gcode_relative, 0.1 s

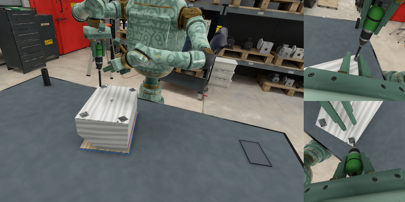R 479 -33 333, 0 -1 -100, 96 -28 0, 34. L 504 49 288, 0 -87 -50, -100 0 0, 20. Base. Camera 1044 589 574, -76 -41 -51, -52 85 10

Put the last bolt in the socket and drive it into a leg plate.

T1 G91 G1 X0.2 Y0.0 Z2.6 A0.0 B0.0 C0.0 S24.9
